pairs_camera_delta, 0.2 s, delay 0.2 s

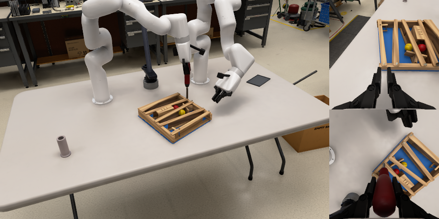R 119 -220 1450, 19 85 49, -20 52 -83, 34. L 275 -63 1417, -62 78 -6, -59 -42 69, 12. Camera 833, -4 -84 -53

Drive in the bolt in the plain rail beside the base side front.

R: position x=-2 y=+7 z=+5 rotation rx=+0.2 ry=-0.4 rz=+0.7 grip=-34
